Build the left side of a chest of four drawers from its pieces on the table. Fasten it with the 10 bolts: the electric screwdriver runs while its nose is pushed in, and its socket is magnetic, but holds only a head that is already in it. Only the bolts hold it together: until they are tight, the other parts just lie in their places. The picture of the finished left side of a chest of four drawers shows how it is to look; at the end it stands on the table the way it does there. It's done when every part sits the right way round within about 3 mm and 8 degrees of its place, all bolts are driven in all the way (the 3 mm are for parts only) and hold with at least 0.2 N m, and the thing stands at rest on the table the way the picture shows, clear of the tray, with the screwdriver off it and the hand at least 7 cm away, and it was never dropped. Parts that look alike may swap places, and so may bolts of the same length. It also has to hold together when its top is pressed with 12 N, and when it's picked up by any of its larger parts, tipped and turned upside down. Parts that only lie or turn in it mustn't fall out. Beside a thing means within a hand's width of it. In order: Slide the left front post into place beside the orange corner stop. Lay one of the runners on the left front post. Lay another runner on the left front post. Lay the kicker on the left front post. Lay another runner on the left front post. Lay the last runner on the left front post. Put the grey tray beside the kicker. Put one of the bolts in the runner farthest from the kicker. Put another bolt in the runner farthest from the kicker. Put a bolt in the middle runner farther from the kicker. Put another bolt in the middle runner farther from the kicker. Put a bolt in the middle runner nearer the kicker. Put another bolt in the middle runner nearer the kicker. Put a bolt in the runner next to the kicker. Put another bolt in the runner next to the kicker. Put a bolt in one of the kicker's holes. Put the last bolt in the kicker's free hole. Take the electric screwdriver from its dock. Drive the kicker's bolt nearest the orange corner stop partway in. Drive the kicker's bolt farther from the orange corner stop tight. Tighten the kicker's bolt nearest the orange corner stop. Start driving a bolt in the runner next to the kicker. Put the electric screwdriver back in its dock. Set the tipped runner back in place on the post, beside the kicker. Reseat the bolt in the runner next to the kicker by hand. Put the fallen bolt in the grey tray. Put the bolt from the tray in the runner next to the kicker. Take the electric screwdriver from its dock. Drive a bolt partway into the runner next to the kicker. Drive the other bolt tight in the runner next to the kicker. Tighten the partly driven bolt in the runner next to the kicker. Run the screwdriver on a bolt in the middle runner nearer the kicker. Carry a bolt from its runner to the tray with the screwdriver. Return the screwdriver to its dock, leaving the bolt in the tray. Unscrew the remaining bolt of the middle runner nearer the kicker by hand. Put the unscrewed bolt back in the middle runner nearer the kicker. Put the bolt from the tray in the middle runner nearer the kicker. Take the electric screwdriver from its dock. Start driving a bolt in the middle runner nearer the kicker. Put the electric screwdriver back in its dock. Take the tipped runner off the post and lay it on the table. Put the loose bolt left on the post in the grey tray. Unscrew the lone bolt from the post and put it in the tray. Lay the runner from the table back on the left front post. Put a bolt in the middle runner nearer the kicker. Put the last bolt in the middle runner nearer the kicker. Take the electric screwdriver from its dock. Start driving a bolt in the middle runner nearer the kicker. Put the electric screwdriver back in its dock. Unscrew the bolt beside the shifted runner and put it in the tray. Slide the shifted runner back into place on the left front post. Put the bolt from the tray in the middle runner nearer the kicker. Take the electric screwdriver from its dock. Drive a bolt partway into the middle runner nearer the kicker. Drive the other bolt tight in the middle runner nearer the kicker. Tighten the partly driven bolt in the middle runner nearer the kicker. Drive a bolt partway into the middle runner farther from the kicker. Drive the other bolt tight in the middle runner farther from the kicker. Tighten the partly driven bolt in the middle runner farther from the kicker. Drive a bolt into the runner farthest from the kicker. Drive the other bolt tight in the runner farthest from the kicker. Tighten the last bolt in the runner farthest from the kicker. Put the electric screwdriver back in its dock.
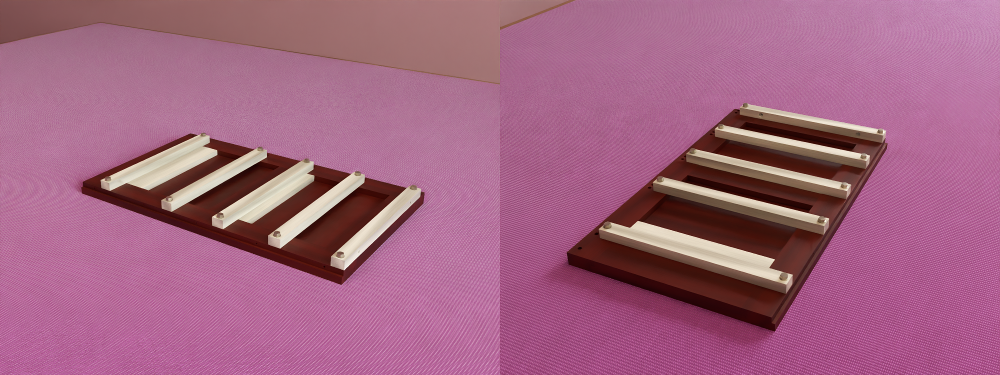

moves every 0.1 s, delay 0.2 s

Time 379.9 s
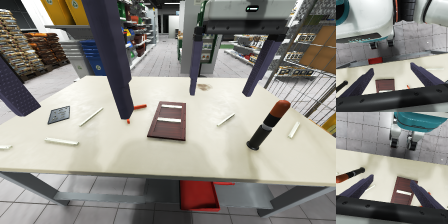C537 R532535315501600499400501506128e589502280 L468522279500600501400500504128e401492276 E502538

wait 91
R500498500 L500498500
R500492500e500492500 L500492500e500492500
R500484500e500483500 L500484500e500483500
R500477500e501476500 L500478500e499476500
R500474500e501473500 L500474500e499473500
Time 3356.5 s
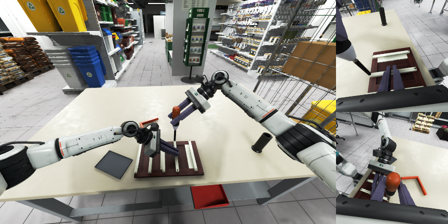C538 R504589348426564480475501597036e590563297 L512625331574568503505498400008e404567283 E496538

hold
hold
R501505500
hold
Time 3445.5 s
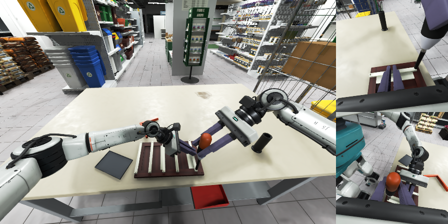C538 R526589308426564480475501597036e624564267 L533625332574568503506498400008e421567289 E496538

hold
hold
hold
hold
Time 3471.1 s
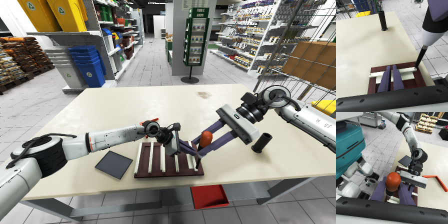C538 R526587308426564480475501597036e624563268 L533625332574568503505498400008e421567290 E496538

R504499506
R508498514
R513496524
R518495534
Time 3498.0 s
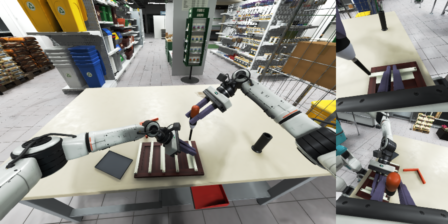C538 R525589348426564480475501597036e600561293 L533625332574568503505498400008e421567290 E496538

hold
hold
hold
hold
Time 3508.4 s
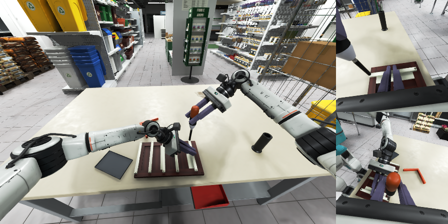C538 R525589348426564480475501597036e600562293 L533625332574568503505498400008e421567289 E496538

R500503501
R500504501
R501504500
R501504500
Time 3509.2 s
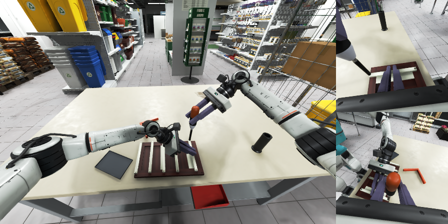C538 R525589349425564480475501597036e599562293 L533625332574568503506498400008e421567290 E496538

R500504501
hold
hold
hold
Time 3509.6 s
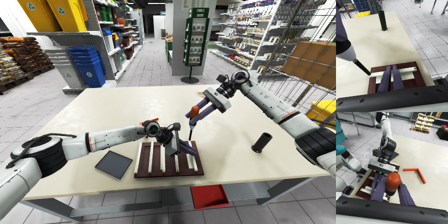C538 R525590349426564480475501597036e599562293 L533625332574568503506498400008e421567290 E496538

hold
hold
hold
R500505500
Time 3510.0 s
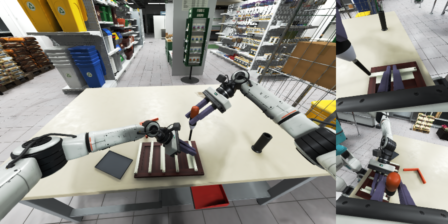C538 R525590349426564480475501597036e599562293 L533625332574568503505498400008e421567290 E496538

hold
hold
hold
hold
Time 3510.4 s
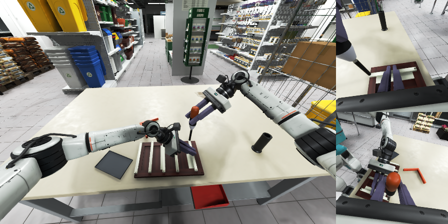C538 R525590349426564480475501597036e599562293 L533625332574568503505498400008e421567290 E496538

hold
hold
R500505500
hold
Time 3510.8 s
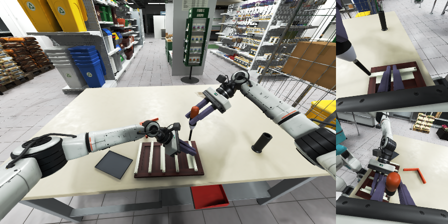C538 R525590349426564480475501597036e599562293 L533625332574568503505498400008e421567290 E496538

hold
hold
hold
hold
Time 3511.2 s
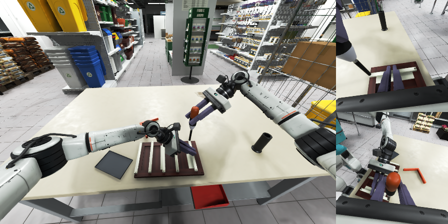C538 R525590349426564480475501597036e599562293 L533625332574568503505498400008e421567290 E496538

hold
hold
hold
hold
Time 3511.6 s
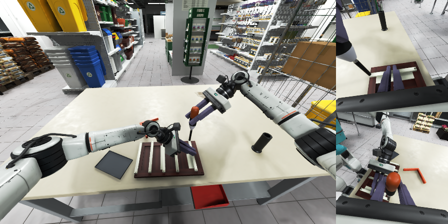C538 R525590348426564480475501597036e599562293 L533625332574568503505498400008e421567290 E496538

hold
hold
hold
hold
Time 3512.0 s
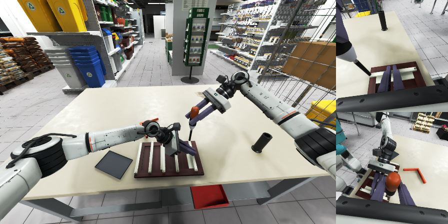C538 R525590348426564480475501597036e599562293 L533625332574568503505498400008e421567290 E496538

hold
hold
hold
R500503500
R500501500
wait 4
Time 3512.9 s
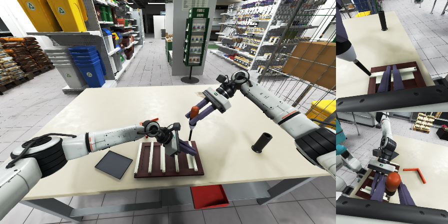C538 R525590348426564480475501597036e599562293 L533625332574568503505498400008e421567290 E496538

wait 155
R500503500
R500504500
hold
R500504500
R500505500
hold
hold
R500505501
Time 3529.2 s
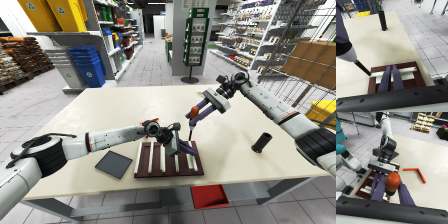C538 R525590348426564480475501597036e599562293 L533625332574568503506498400008e421567290 E496538

hold
hold
R500504500
hold
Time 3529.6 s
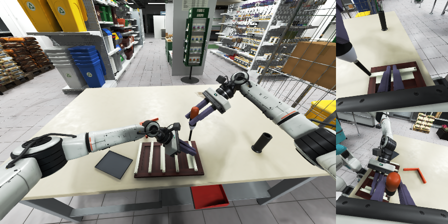C538 R525591349426564480475501597036e599562293 L533625332574568503506498400008e421567290 E496538

hold
hold
hold
R500505500
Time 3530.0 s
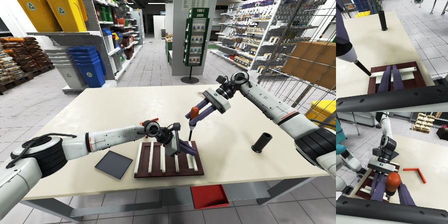C538 R525591349426564480475501597036e599562293 L533625332574568503505498400008e421567290 E496538

hold
hold
hold
hold
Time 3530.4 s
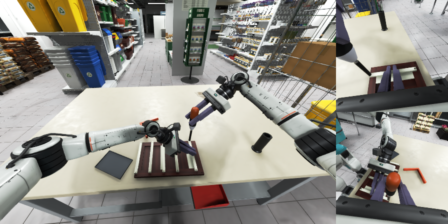C538 R525591349426564480475501597036e599562293 L533625332574568503505498400008e421567290 E496538

hold
hold
R500505500
hold
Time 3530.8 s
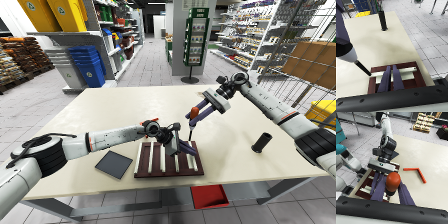C538 R525591348426564480475501597036e599562293 L533625332574568503505498400008e421567290 E496538

hold
hold
hold
hold
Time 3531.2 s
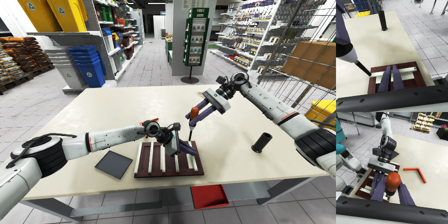C538 R525591348426564480475501597036e599562293 L533625332574568503505498400008e421567290 E496538

R500505501
hold
hold
hold
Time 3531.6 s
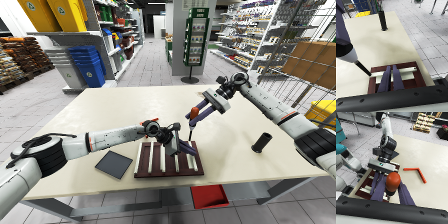C538 R525591349426564480475501597036e599562293 L533625332574568503505498400008e421567290 E496538

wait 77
R500503500
R500501500 L500502501
R499499500 L500503500
R499498500 L500503500
R499497499
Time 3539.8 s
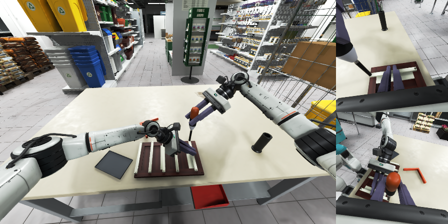C538 R525591349426564480475501597036e599562293 L533625332574568503506498400008e421567290 E496538

R500495500
R500492500
R500489500
R500492500 L500502499
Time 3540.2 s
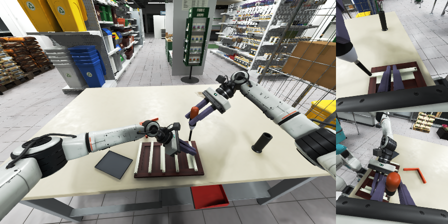C538 R525590348426564480475501597036e600562292 L533625332574567503506498400008e421567289 E496538

R500495500 L500501499
R500497500
hold
hold
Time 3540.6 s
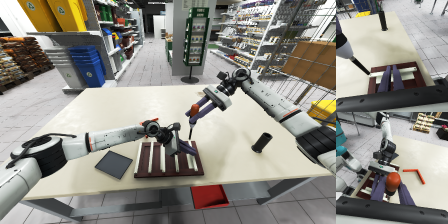C538 R524587348426564480475501597036e599561293 L533625332574568503506498400008e421567289 E496538

hold
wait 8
R503499496
R508498489
R515497479 L500501500
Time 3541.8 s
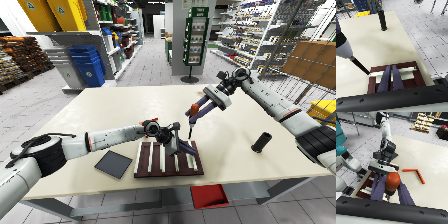C538 R524587348426564480475501597036e599561293 L533625332574568503505498400008e421567289 E496538

R521495469
R523496462
R520496459
R508497458
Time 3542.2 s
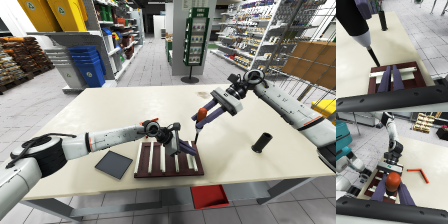C538 R531586337426564481475500597036e609562286 L533625332574568503505498400008e421567289 E496538

R492498457
R481500458
R479500461
R484503471
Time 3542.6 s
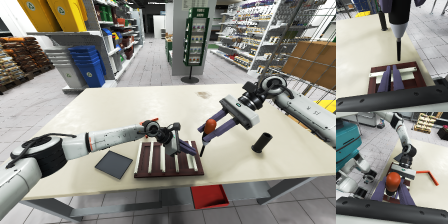C538 R532585319426564481475500597036e621563273 L533625332574568503505498400008e421567290 E496538

R491507484
R497507494
R500505499
R500503501
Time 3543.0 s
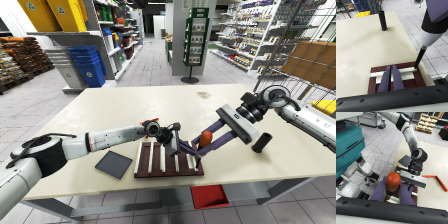C538 R526587308426564480475501597036e624563268 L533625332574568503505498400008e421567290 E496538

hold
hold
R500500500
hold
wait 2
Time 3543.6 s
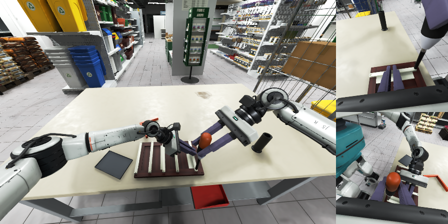C538 R526589308426564480475501597036e624564267 L533625332574568503505498400008e421567290 E496538

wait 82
R501500501
R500501501
R500501500
hold
R501500499
hold
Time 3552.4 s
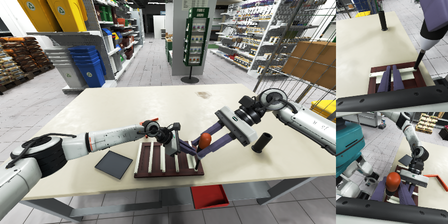C538 R526589309426564480475501597036e624564267 L533625332574568503505498400008e421567289 E496538

R501499500
R501499501
hold
R500499501
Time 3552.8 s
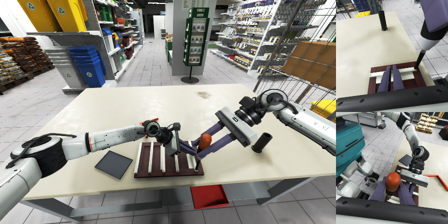C538 R526590308426564480475501597036e624564267 L533625332574568503505498400008e421567290 E496538

R500499501
R500500501
R499500501
R498499500
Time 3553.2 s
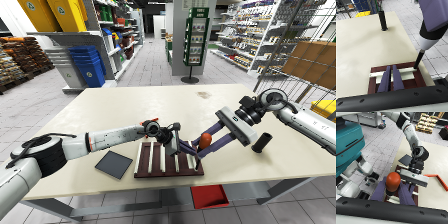C538 R526590309426564480475501597036e624564267 L533625332574568503505498400008e421567290 E496538

R499499499
R500499498
hold
R501499499
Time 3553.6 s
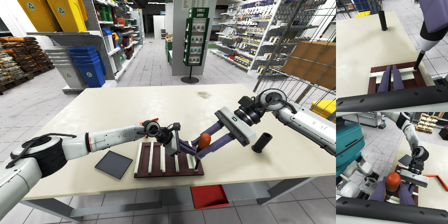C538 R526590309426564480475501597036e624564268 L533625332574568503505498400008e421567289 E496538

R502499500
R502500501
R502500502
hold
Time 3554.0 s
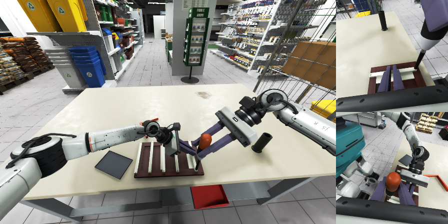C538 R526590308426564480475501597036e624564267 L533625332574568503505498400008e421567290 E496538

R500500502
R498500501
hold
hold
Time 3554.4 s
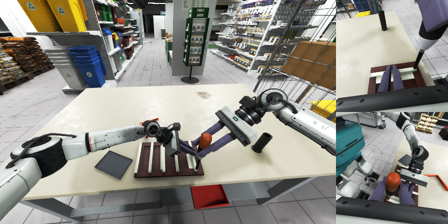C538 R527590309426564480475501597036e624564267 L533625332574568503506498400008e421567290 E496538

R499500499
R500500499499500500500
R501500499
hold
